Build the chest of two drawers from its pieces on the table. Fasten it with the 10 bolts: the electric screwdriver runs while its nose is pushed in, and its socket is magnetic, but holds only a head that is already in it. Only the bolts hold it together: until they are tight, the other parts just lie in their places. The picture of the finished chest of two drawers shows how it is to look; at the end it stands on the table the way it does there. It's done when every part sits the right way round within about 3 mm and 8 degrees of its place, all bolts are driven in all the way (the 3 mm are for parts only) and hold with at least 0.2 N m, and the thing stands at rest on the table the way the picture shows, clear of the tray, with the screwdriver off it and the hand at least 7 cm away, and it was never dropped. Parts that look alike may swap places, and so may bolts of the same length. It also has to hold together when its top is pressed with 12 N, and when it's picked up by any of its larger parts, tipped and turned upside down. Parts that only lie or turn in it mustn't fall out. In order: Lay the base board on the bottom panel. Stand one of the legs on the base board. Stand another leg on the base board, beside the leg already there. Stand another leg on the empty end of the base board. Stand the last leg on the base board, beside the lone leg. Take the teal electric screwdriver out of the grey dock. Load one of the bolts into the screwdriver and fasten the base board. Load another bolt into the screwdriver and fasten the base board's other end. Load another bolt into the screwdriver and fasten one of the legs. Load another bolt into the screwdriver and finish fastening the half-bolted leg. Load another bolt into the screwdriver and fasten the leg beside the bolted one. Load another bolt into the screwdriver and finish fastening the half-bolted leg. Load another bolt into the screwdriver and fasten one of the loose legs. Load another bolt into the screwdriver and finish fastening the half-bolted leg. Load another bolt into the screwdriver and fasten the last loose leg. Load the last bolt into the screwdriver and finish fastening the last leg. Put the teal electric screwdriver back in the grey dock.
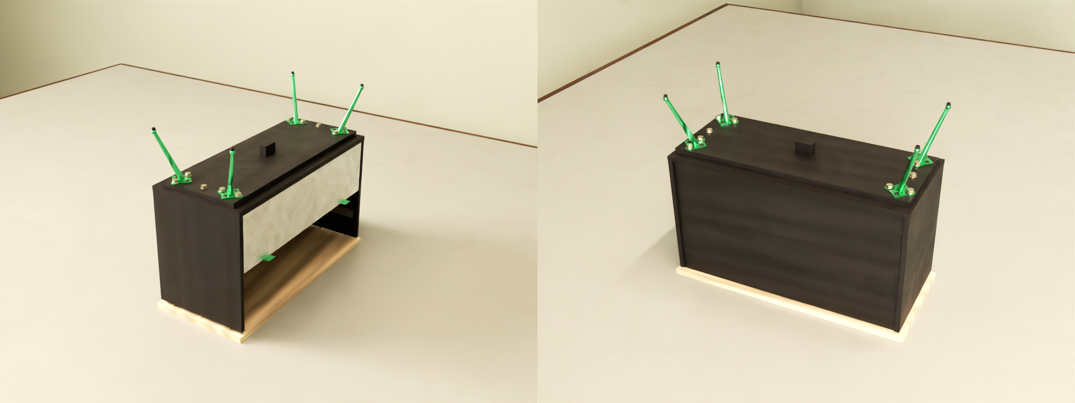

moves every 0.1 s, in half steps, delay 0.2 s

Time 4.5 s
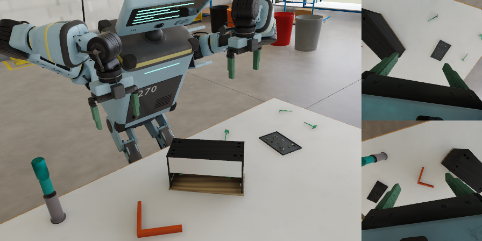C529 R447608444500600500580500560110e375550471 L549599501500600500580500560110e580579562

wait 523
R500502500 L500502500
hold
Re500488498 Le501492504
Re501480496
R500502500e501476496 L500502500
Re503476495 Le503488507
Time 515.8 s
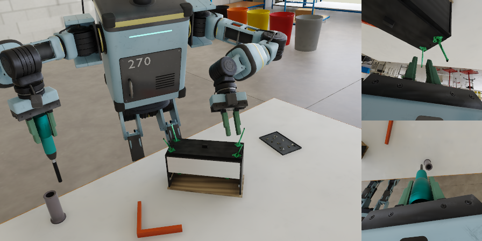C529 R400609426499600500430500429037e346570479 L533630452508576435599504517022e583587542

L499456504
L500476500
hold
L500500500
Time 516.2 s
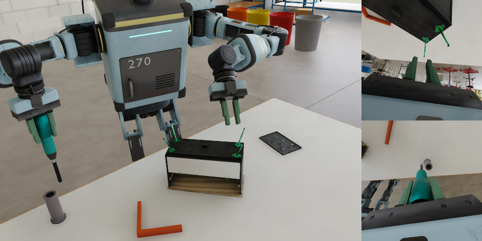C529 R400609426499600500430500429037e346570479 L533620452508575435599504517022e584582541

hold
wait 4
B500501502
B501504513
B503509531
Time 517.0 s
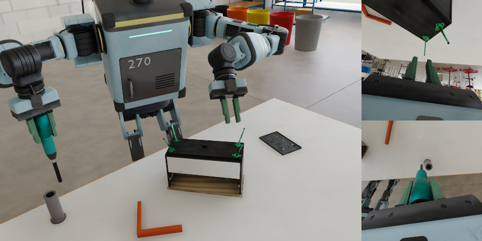C529 R400609426499600500430500429037e347570479 L533620452508576435599504517022e584582542

B505514547
R508496500500500500500 B505518557
B505519560
B505517556
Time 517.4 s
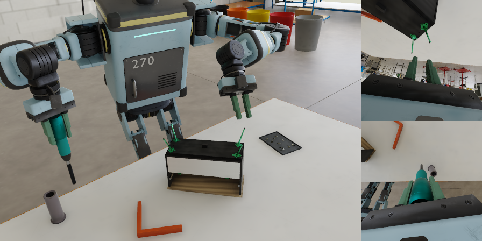C529 R420609421500600500438500422037e365570466 L549620461515576436596504527022e593582559

B504513544
B502508527
R494500499
hold
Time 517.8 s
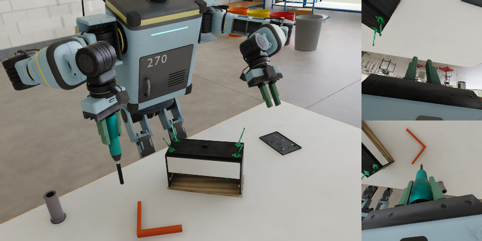C529 R452608419499600500450500413037e387570456 L574620478524576439591505541022e600582579

hold
hold
hold
hold
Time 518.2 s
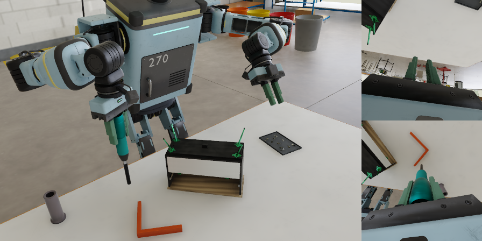C529 R452609419500600500451500413037e387570456 L573620479524576439591504542022e600582578

hold
hold
hold
hold
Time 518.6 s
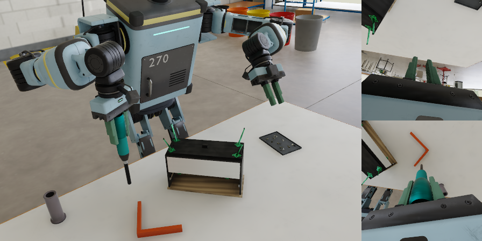C529 R452609419500600500451500413037e387570456 L574620479524576439591504542022e600582579

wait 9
L501502504502498502490
L506510511502492509500
L511522523504482517500
L517538534508468528500
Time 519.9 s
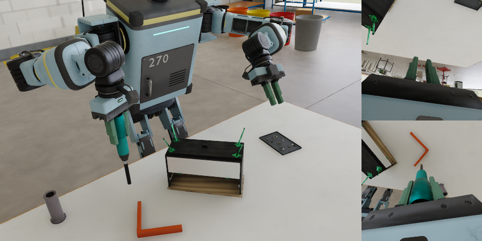C529 R453609419500600500451500413037e387570456 L574620480524576440590505543012e600583579

L523552544510456537500
L531558547512450539500
L535560548516446540500
L538562551518442539500
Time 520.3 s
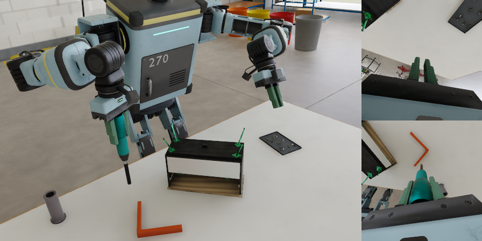C529 R453609419500600500451500413037e387570456 L578630487520585451573521566012e601588585

L536564553517440534500
L535562555518438530500
L533558554520438529500
L533556556523438525500
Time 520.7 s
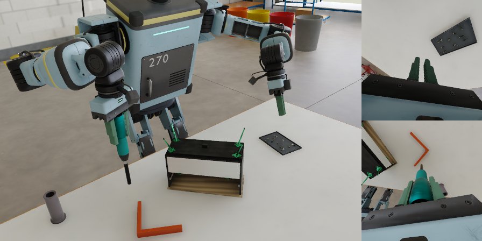C529 R453609419500600500451500413037e387570456 L586643499513594470530525592012e601593590

L535556557522438521500
L533554554521442517500
L527546545520450512500
L518534530515464507500
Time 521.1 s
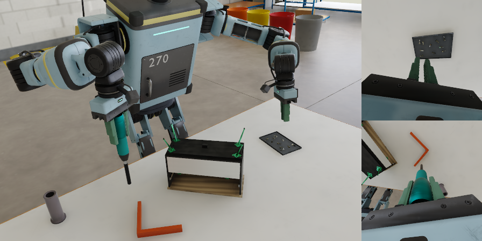C529 R453609419500600500451500413037e387570456 L594656511504599490481511598012e601597593

L512520519509480504500
L504508509504492501500
hold
L500498500500500500500
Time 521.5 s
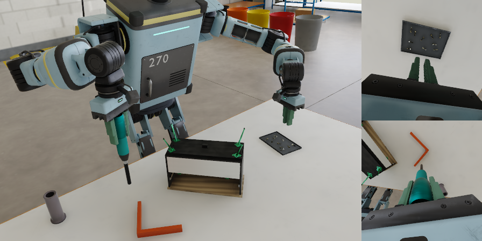C529 R453609419500600500451500413037e387570456 L597662517500600500458500591012e600599594

hold
hold
hold
hold
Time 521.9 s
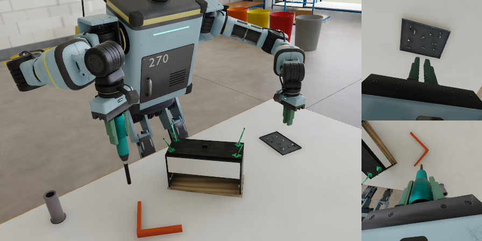C529 R453609419500600500451500413037e387570456 L597662517500600500458500591012e600599593

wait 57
L498502502500494500497
L497506503500486500500
L494510507500472500500
L491512512500454500500
L488516516500440500500
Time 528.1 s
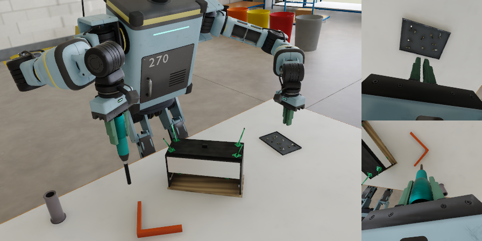C529 R453609419500600500451500413037e387570456 L597663517500600500451500587008e600600594

L486520519500432500500
L486522519500428500500
L486524519500426500500
L484522519500426500500
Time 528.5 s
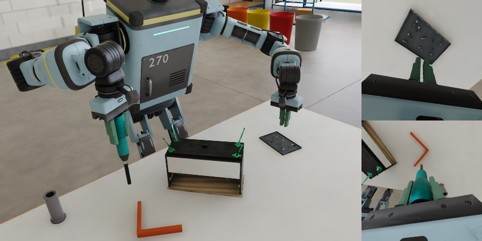C529 R453609419500600500451500413037e387570456 L594666521500600500417500556008e599603598

L482520519500426500500
L482520517500428500500e497512516
L482522517500428500500
L484520515500430500500
